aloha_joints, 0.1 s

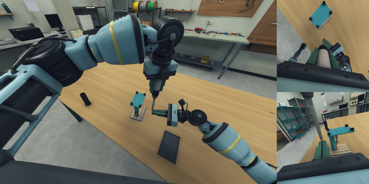R joints 51 38 -45 102 -65 40 -69, 480 -46 160, 17 97 -16, 98 -17 -1, 2. L joints 123 5 -82 79 -81 100 -82, 482 -35 332, 0 0 -100, 37 -93 0, 32. Torso joints 441. Base. Camera 176 9 598, 72 8 -69, 11 -99 0
[2.150, 0.084, -1.438, 1.387, -1.414, 1.752, -1.432, 0.29, 0.892, 0.664, -0.788, 1.782, -1.143, 0.703, -1.206, 0.02, 0.441, 0.000, 0.000, 0.000]

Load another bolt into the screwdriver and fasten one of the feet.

[2.148, 0.084, -1.439, 1.389, -1.415, 1.750, -1.431, 0.20, 0.891, 0.665, -0.788, 1.782, -1.143, 0.703, -1.206, 0.00, 0.441, 0.000, 0.000, 0.000]
